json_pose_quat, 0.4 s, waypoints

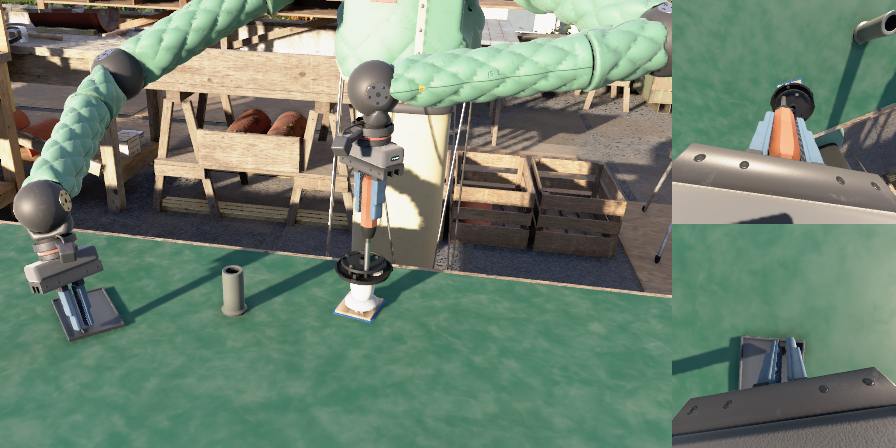R 904 -452 29, 17 30 -94, 87 -50 -1, 9. L 733 16 222, 0 0 -100, -64 -77 0, 29. Base. Camera 1753 144 668, -89 -16 -42, -19 98 3
{"right": {"position": [0.904, -0.452, 0.029], "rotation": [0.091, -0.852, -0.493, -0.151], "gripper": 0.009}, "left": {"position": [0.733, 0.016, 0.222], "rotation": [0.002, -0.940, 0.341, 0.000], "gripper": 0.029}, "base": [0.000, 0.000, 0.000]}

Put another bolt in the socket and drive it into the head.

{"right": {"position": [0.905, -0.452, 0.029]}, "left": {"position": [0.733, 0.017, 0.218], "rotation": [0.001, -0.940, 0.341, -0.002], "gripper": 0.000}}
